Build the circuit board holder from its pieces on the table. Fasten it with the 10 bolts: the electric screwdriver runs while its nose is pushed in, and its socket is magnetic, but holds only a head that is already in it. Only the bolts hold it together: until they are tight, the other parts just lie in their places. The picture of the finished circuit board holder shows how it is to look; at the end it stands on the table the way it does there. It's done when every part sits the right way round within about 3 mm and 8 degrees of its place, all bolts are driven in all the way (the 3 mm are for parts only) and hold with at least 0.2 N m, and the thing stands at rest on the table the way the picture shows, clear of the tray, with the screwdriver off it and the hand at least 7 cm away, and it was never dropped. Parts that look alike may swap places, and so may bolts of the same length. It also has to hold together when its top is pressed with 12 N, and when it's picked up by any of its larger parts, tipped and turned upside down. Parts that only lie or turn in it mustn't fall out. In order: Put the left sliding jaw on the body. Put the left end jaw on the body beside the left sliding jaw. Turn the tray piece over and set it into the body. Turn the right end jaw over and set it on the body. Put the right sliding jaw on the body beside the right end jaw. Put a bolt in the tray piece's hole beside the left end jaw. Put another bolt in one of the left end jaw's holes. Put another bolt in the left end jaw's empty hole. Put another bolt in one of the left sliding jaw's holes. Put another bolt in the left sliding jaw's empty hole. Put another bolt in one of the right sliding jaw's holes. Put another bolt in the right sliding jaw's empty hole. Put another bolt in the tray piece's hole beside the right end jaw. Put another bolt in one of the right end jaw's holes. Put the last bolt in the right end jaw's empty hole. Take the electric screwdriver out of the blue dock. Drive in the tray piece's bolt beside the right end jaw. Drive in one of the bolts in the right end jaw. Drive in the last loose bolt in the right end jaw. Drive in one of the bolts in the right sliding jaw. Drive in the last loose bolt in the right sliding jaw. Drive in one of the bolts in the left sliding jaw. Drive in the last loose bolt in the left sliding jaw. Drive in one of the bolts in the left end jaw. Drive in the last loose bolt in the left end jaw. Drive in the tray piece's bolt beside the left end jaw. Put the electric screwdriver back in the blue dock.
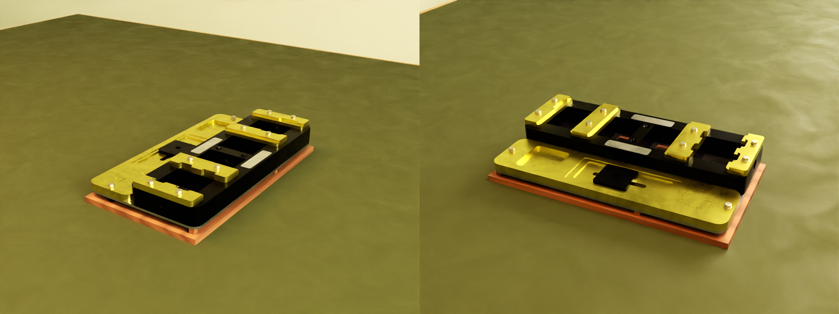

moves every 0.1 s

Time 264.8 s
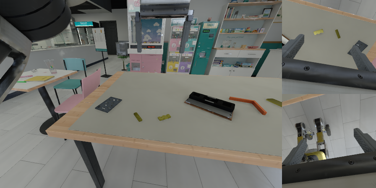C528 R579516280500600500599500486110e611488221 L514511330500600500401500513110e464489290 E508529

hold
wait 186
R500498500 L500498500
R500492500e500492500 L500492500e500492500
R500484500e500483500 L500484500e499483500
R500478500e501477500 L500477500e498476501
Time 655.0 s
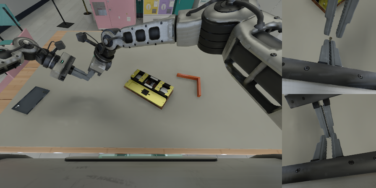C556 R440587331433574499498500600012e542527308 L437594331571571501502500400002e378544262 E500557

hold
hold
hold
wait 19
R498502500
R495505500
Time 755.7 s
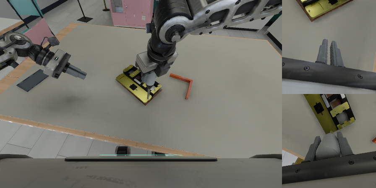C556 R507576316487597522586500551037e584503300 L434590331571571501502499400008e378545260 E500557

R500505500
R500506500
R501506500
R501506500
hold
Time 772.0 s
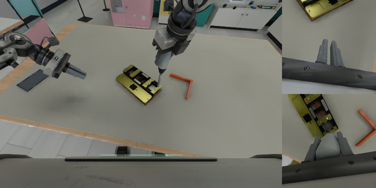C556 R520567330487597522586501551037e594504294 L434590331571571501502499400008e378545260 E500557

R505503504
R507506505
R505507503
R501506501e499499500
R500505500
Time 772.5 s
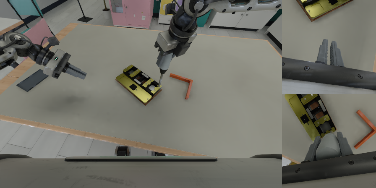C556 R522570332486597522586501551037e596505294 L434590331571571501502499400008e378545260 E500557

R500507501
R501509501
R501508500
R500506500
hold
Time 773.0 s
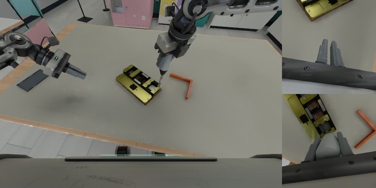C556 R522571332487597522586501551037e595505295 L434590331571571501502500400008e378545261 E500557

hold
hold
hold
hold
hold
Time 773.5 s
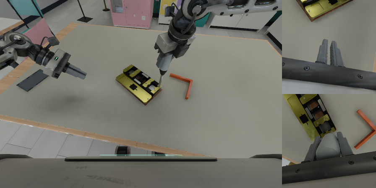C556 R522571332487597522586501551037e595505295 L434590331571571501502499400008e378545261 E500557

hold
R501506501
hold
R500506500
R500506500
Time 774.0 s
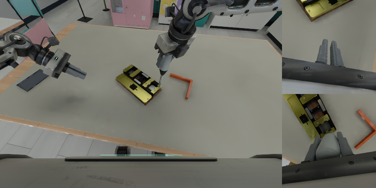C556 R522571332486597522586501551037e595505295 L434590331571571501502500400008e378545261 E500557

hold
hold
R500506500
hold
hold
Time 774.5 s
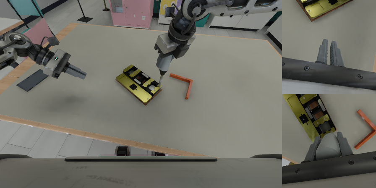C556 R522572332487597522586500551037e595505295 L434590331571571501502500400008e378545261 E500557

hold
R500506500
hold
hold
R500506500
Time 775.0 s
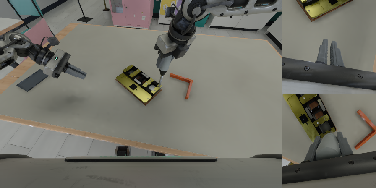C556 R522572332487597522586500551037e595505295 L434590331571571501502499400008e378545261 E500557

hold
hold
R500506500
hold
R501507501
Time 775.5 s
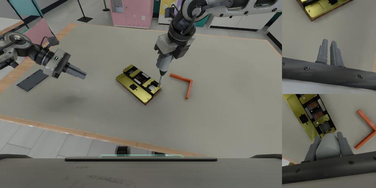C556 R522572332487597522586500551037e595505295 L434590331571571501502500400008e378545261 E500557

hold
hold
R500507500
hold
hold
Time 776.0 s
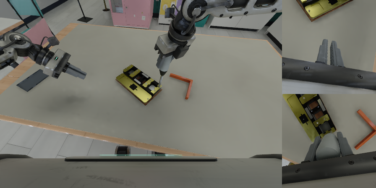C556 R522572332487597522586501551037e595506295 L434590331571571501502500400008e378545261 E500557

hold
hold
hold
hold
hold
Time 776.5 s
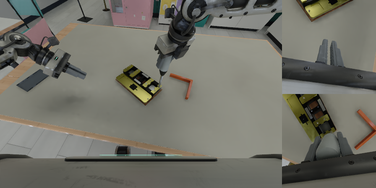C556 R522572332487597522586501551037e595506295 L434590331571571501502499400008e378545261 E500557

hold
hold
hold
hold
R500506500
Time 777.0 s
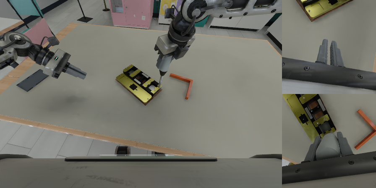C556 R522572332486597522586501551037e595506295 L434590331571571501502499400008e378545261 E500557

hold
hold
hold
hold
hold
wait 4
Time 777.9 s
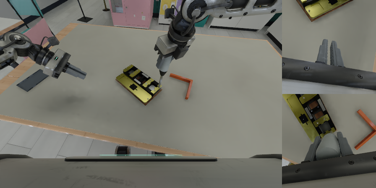C556 R522572332487597522586500551037e595506295 L434590331571571501502499400008e378545261 E500557

hold
hold
hold
hold
hold
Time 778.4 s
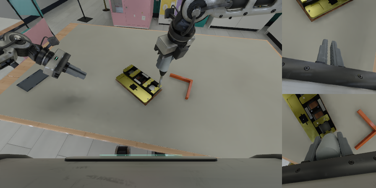C556 R522572332487597522586500551037e595506295 L434590331571571501502500400008e378545261 E500557

hold
hold
hold
hold
hold
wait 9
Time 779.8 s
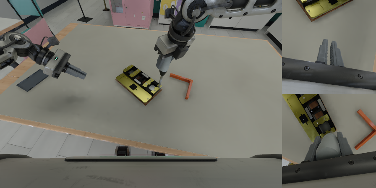C556 R522572332487597522586500551037e595506295 L434590331571571501502500400008e378545261 E500557

hold
hold
hold
hold
hold
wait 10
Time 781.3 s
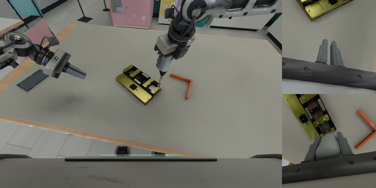C556 R522572332487597522586500551037e595506295 L434590331571571501502500400008e378545261 E500557

hold
hold
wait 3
R500500501
R499489502
R493484510
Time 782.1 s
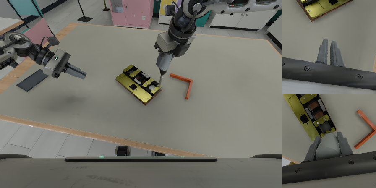C556 R521570332487597521586501551037e595505294 L434590331571571501502499400008e378545260 E500557

R482486522
R478494526
R482499524
R490500515
R496499506
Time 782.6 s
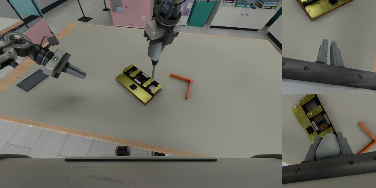C556 R513568343487597522586501551037e585505300 L434590331571571501502499400008e378545260 E500557

hold
hold
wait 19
R499499500
R496502498
R493504496
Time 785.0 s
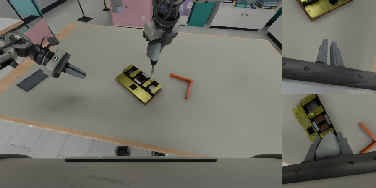C556 R512569342487597522586501551037e584505300 L434590331571571501502499400008e378545260 E500557

R494505497
R497505499
R500505500
R500507500
R500508500
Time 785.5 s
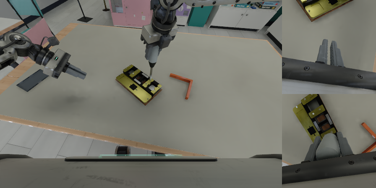C556 R511570342487597522586501551037e583506301 L434590331571571501502499400008e378545260 E500557

R500508500
hold
hold
R500505500
hold
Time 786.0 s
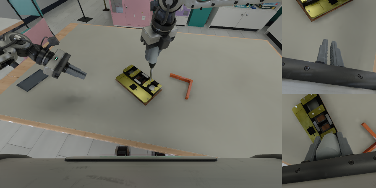C556 R511571342487597522586500551037e583507302 L434590331571571501502499400008e378545260 E500557

hold
hold
hold
R501506500
hold
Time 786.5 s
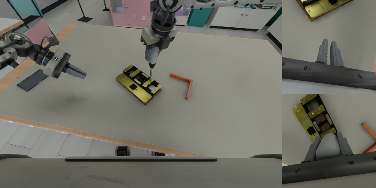C556 R511571342487597522586500551037e583507302 L434590331571571501502499400008e378545260 E500557

hold
hold
hold
hold
hold
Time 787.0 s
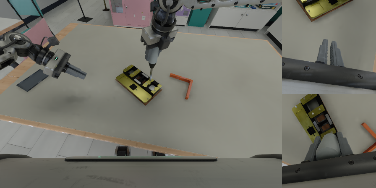C556 R511571342487597522586500551037e583507302 L434590331571571501502499400008e378545260 E500557

R501506500
hold
hold
R500506500
hold
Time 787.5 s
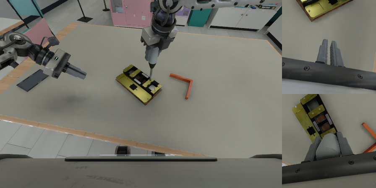C556 R511572342487597522586500551037e583507302 L434590331571571501502500400008e378545260 E500557

hold
hold
hold
R500506500
hold
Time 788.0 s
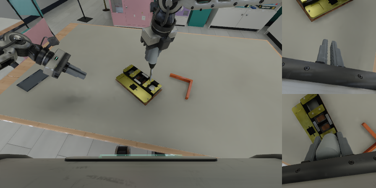C556 R511572342487597522586500551037e583507302 L434590331571571501502499400008e378545261 E500557

hold
hold
hold
hold
R500506499
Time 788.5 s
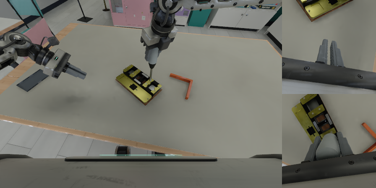C556 R511572342487597522586500551037e583507302 L434590331571571501502499400008e378545260 E500557

hold
hold
R501506500
hold
hold
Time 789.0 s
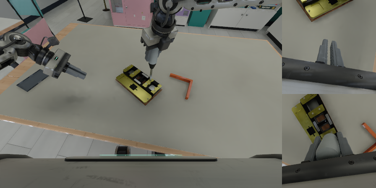C556 R511572342487597522586500551037e583507302 L434590331571571501502499400008e378545260 E500557

R500506500
hold
R500506500
hold
hold
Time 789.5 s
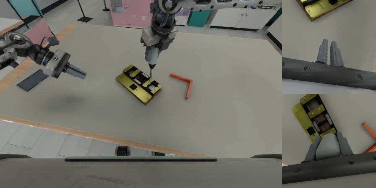C556 R511572342487597522586500551037e583507302 L434590331571571501502499400008e378545260 E500557

hold
hold
hold
hold
hold
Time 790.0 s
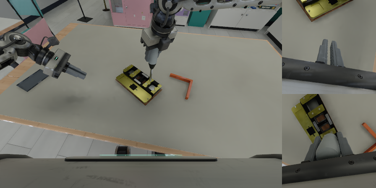C556 R511572342487597522586500551037e583507302 L434590331571571501502499400008e378545260 E500557

hold
hold
hold
hold
hold
R501503500
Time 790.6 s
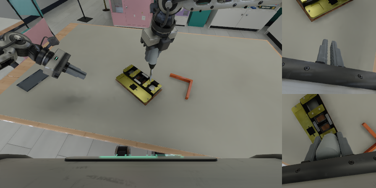C556 R511572342487597522586500551037e583507302 L434590331571571501502499400008e378545260 E500557

R501496500e500495498
R500490498
R496487494
R491484490
R490492490
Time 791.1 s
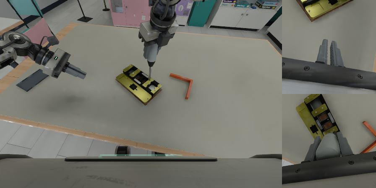C556 R508567339486597522586501551037e582504301 L434590331571571501502499400008e378545260 E500557

R492498493
R496500496
hold
hold
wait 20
R499500498
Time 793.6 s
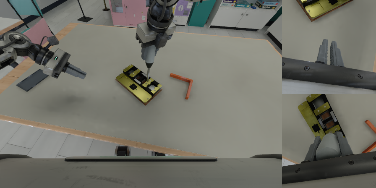C556 R507567338487597522586501551037e581503301 L434590331571571501502499400008e378545260 E500557

R495503495
R494505494
R496505496
R499505499
R500504500
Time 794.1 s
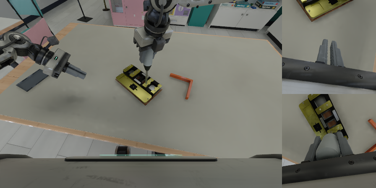C556 R505569336486597522586501551037e580504302 L434590331571571501502499400008e378545260 E500557

R500506500
R500508500
R500508500
hold
hold
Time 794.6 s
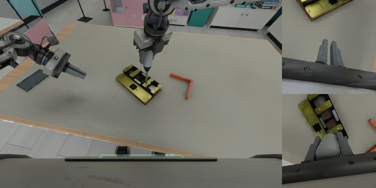C556 R505571336487597522586500551037e579504302 L434590331571571501502500400008e378545260 E500557

hold
hold
hold
hold
hold
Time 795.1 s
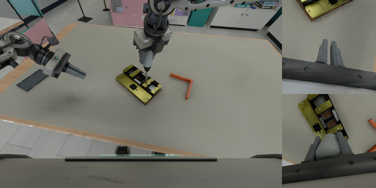C556 R505571336487597522586500551037e579504302 L434590331571571501502499400008e378545260 E500557

R501506500
hold
R500506500
hold
hold
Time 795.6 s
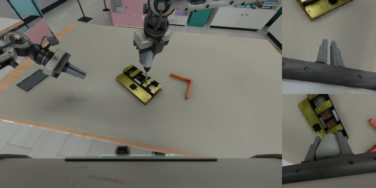C556 R505571336487597522586500551037e579504302 L434590331571571501502500400008e378545260 E500557

R500506501
hold
hold
R501506500
hold
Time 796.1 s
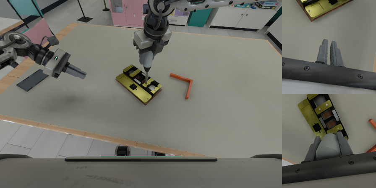C556 R505571336487597522586500551037e579505302 L434590331571571501502499400008e378545260 E500557

hold
hold
hold
R500506500
hold
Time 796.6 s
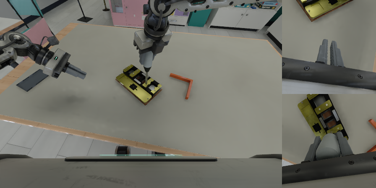C556 R505571336487597522586500551037e579505302 L434590331571571501502499400008e378545260 E500557

hold
hold
R501506500
hold
R500506500
